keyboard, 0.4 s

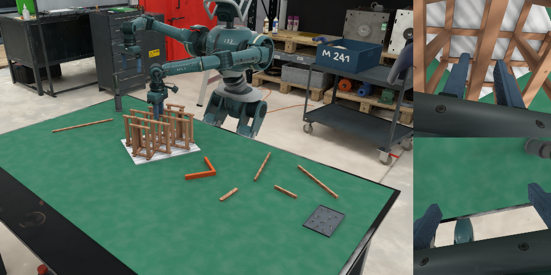R -399 534 1913, -1 100 0, -76 0 65, 110. L -219 659 1562, 0 100 1, -40 1 -92, 32. Base. Camera 821, 0 44 90, 100 -1 0

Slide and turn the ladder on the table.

L> f1 z2
